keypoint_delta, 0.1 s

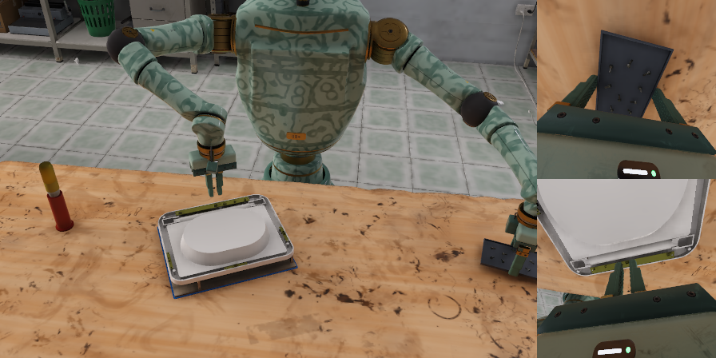R -139 815 1032, 0 100 -1, -95 0 -32, 12. L 616 907 883, -1 100 0, -40 0 -92, 96. Base. Camera 937, 0 60 80, 100 0 0

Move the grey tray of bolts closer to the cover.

R500500501499500499499500499 L481479504503499508495500489 B500500500
